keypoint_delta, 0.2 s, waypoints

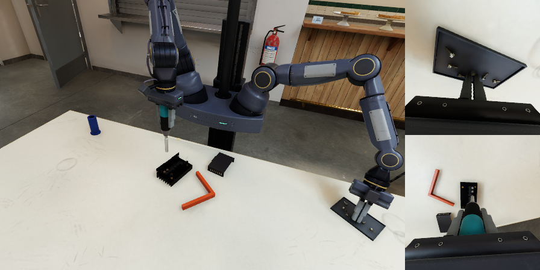R -102 411 654, -1 100 -2, -87 0 50, 33. L 576 642 464, -28 88 -38, 81 0 -59, 3. Base. Camera 1420, 3 57 82, 100 -6 0

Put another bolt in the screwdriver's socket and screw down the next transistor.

R500499500472500517529500484 L499499500497500503505501498 B500500500
